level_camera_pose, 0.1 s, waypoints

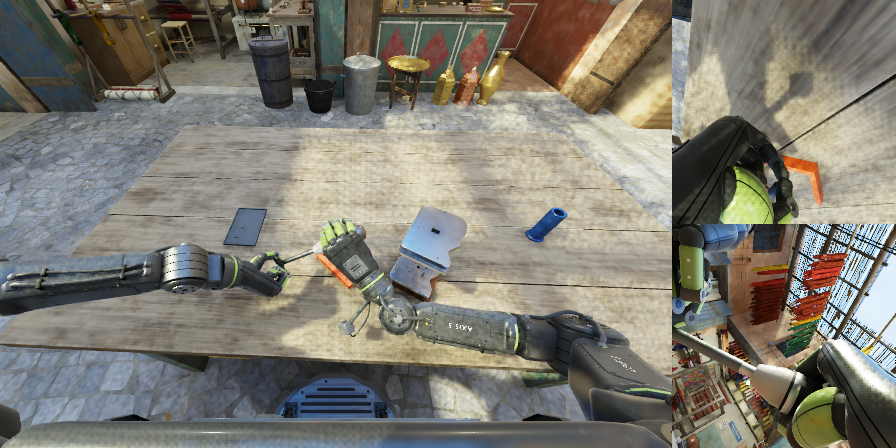R -18 423 336, -32 20 93, -57 -82 -2, 0, tips 15 40 122, 21 48 124, 4 47 121, -12 47 122, -28 47 107. L -123 497 299, 50 32 81, -35 -77 53, 0, tips 18 -39 106, 19 -52 108, 7 -45 63, -10 -43 56, -22 -42 51. Base. Head 0 50. Camera 582, 0 77 64, 100 0 0
R496606334468520593443418498000t500500500i500500500m500500500r500500500l500500500 L469624325550532581465423553000t500500500i500500500m500500500r500500500l500500500 B500500500 E500500

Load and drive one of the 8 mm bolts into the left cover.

R496605334468520593443418498000t506523490i498481490m501499500r500501500l498498500 L469624325550533580465423553001t499496498i501505497r500501500 B500501500 E502500
